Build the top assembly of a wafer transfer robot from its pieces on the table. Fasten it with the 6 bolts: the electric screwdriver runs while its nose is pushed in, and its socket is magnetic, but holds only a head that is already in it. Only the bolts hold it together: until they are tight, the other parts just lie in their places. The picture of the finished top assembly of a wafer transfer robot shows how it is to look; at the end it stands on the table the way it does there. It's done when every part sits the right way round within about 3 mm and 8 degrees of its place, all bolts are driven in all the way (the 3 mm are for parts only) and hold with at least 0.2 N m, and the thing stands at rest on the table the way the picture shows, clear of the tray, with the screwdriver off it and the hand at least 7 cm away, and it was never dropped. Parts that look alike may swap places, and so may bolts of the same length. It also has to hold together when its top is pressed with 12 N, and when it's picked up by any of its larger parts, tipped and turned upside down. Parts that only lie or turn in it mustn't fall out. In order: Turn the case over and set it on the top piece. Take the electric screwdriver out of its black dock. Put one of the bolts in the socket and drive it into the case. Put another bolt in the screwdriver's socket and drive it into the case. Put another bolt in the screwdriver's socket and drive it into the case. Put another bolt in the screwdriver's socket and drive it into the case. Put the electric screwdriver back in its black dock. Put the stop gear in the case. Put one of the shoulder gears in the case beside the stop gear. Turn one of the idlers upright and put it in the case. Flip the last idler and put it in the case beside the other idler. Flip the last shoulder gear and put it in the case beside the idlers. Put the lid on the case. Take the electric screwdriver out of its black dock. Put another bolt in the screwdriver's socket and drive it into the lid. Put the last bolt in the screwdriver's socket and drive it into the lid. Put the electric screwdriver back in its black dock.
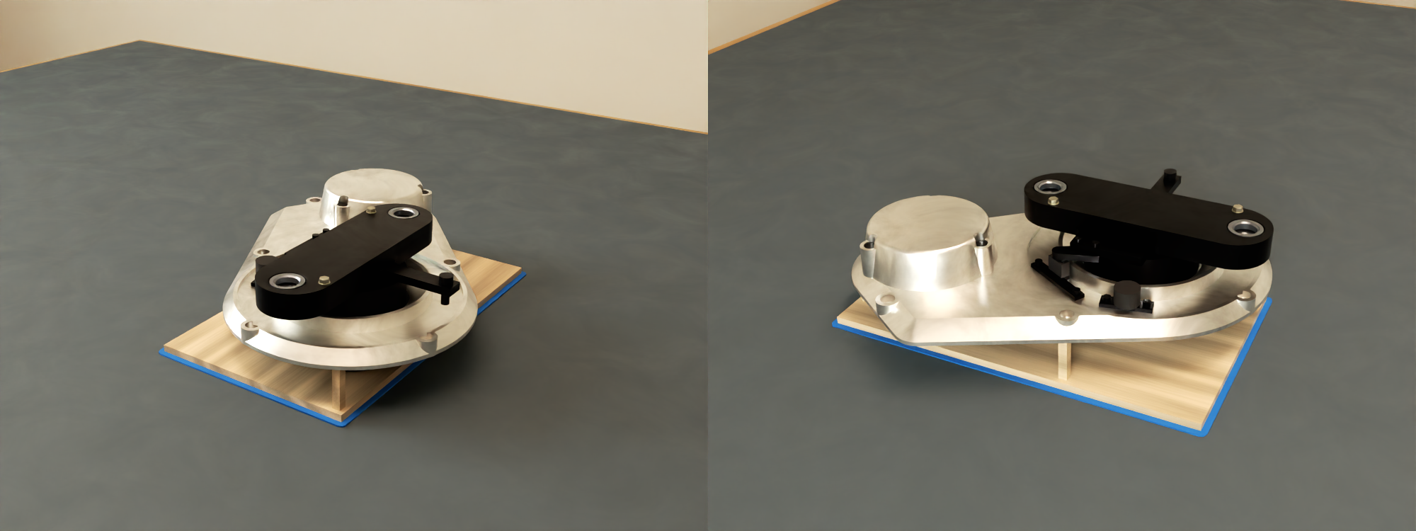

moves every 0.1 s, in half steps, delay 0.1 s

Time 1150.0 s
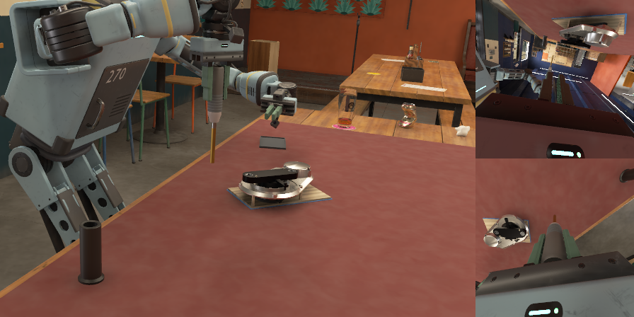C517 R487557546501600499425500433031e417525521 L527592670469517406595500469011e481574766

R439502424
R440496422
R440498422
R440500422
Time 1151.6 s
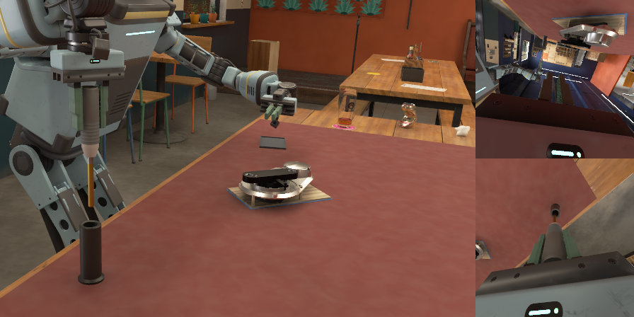C517 R437561482501600499425500433031e372530516 L527592670469517406595500469011e481573766

hold
hold
hold
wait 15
R499502502
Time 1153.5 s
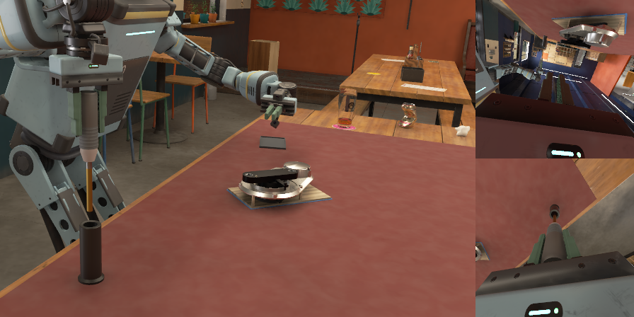C517 R437563482501600499425500433031e371530516 L527592670469517406595500469011e481573766

R499508502
R501518503
R500528504
R498542504
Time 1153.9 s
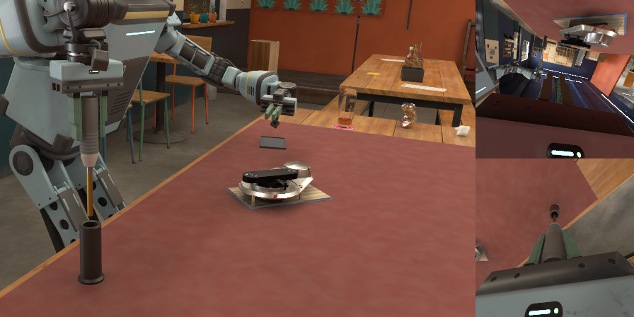C517 R437567482501600499425500433031e370531517 L527592670469517406595500469011e481573766

R499554502
R500560500
R500558500
R500554500
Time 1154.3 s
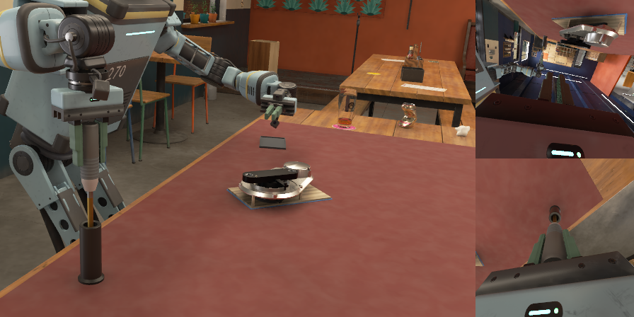C517 R437580482501600499425500433031e368532517 L527592670469517406595500469011e481573766

R500546500
R498536499
R498526499
R499514502
